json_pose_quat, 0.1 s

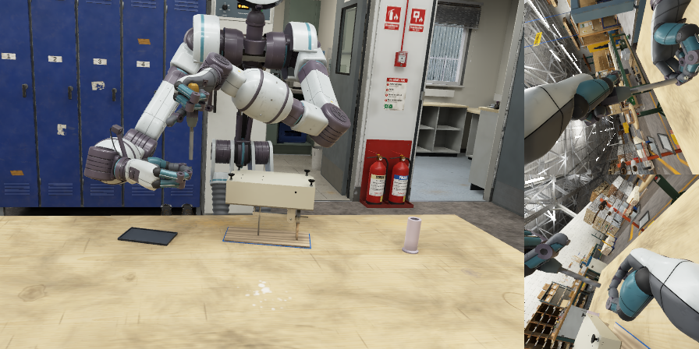R 761 -247 232, -16 99 -2, 98 15 -14, 0, tips 24 49 133, 28 65 135, 9 54 84. L 820 -220 402, 87 35 -35, -40 91 -10, 0, tips 85 -117 98, 31 -43 85, 7 -45 73. Base. Camera 1963 -282 532, -95 18 -24, 17 98 6
{"right": {"position": [0.761, -0.247, 0.232], "rotation": [0.563, -0.500, -0.508, -0.417], "gripper": 0.000, "thumb": [0.024, 0.049, 0.133], "index": [0.028, 0.065, 0.135], "middle": [0.009, 0.054, 0.084]}, "left": {"position": [0.820, -0.220, 0.402], "rotation": [0.563, -0.198, 0.799, 0.076], "gripper": 0.000, "thumb": [0.085, -0.117, 0.098], "index": [0.031, -0.043, 0.085], "middle": [0.007, -0.045, 0.073]}, "base": [0.000, 0.000, 0.000]}

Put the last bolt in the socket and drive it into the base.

{"right": {"position": [0.759, -0.247, 0.242], "thumb": [0.024, 0.052, 0.131], "index": [0.029, 0.062, 0.134], "middle": [0.009, 0.054, 0.085]}, "left": {"position": [0.819, -0.220, 0.403], "rotation": [0.561, -0.199, 0.800, 0.076], "thumb": [0.084, -0.117, 0.099], "index": [0.031, -0.043, 0.080], "middle": [0.007, -0.048, 0.069]}}
